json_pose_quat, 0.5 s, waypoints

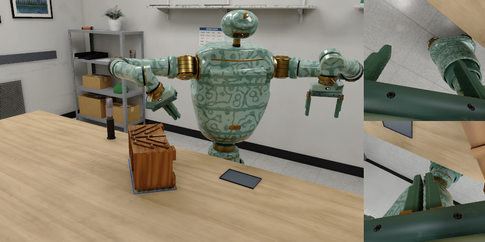R 374 -324 256, -14 60 -79, -33 -78 -53, 6. L 454 249 272, -1 0 -100, -34 -94 0, 100. Base. Camera 1535 -492 626, -94 15 -32, 16 99 2
{"right": {"position": [0.374, -0.324, 0.256], "rotation": [0.303, -0.936, 0.136, 0.118], "gripper": 0.006}, "left": {"position": [0.454, 0.249, 0.272], "rotation": [0.002, 0.985, -0.171, -0.003], "gripper": 0.100}, "base": [0.000, 0.000, 0.000]}

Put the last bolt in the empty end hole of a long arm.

{"right": {"position": [0.316, -0.362, 0.248], "rotation": [0.278, -0.850, 0.416, 0.163], "gripper": 0.000}, "left": {"position": [0.454, 0.249, 0.273], "rotation": [0.001, 0.985, -0.171, -0.003]}}
